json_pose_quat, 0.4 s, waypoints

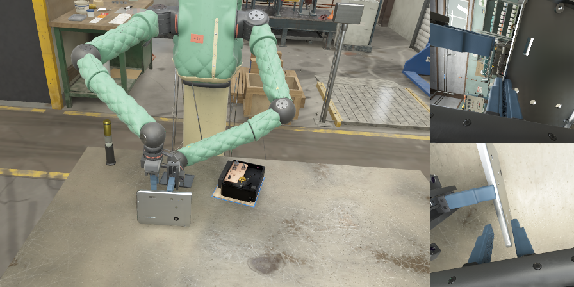R 931 -126 192, 0 0 -100, 100 1 0, 29. L 920 -72 156, 100 -1 0, 0 0 -100, 2. Base. Camera 2036 102 1041, -86 -1 -51, -4 100 5
{"right": {"position": [0.931, -0.126, 0.192], "rotation": [0.002, -0.705, -0.709, 0.001], "gripper": 0.029}, "left": {"position": [0.920, -0.072, 0.156], "rotation": [0.497, -0.499, 0.503, -0.501], "gripper": 0.002}, "base": [0.000, 0.000, 0.000]}

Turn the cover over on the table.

{"right": {"position": [0.933, -0.128, 0.162], "gripper": 0.017}, "left": {"gripper": 0.000}}
